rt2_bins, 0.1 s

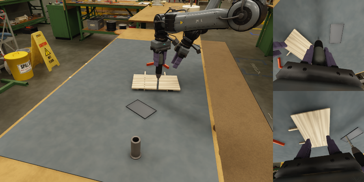R 241 -92 162, 36 9 -93, -23 97 0, 52. L 314 83 235, 0 0 -100, 68 73 0, 34. Base. Camera 200 972 626, 22 -81 -54, -96 -26 1

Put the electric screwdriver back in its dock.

0 128 128 128 128 128 128 113 128 128 128 128 128 128 189 111 142 129
